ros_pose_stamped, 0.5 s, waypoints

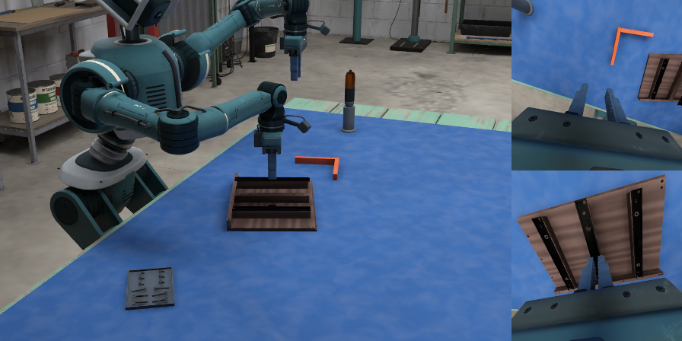R 448 -40 88, 0 0 -100, 36 -93 0, 7. L 373 328 257, 0 1 -100, 16 -99 -1, 32. Base. Camera 1077 -1562 747, -38 85 -37, 92 40 -1
right_pose: {position: {x: 0.4483, y: -0.0399, z: 0.0882}, orientation: {x: -0.983, y: -0.183, z: -0.001, w: 0.001}}
right_gripper: {position: 0.0069}
left_pose: {position: {x: 0.3733, y: 0.3283, z: 0.2569}, orientation: {x: -0.997, y: -0.081, z: -0.001, w: 0.003}}
left_gripper: {position: 0.0321}
base: {forward: 0.0000, left: 0.0000, turn_left: 0.000}

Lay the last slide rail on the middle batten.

right_pose: {position: {x: 0.4477, y: -0.0397, z: 0.0685}, orientation: {x: -0.983, y: -0.183, z: -0.002, w: -0.003}}
right_gripper: {position: 0.0000}
left_pose: {position: {x: 0.3733, y: 0.3282, z: 0.2569}, orientation: {x: -0.997, y: -0.082, z: 0.000, w: 0.003}}
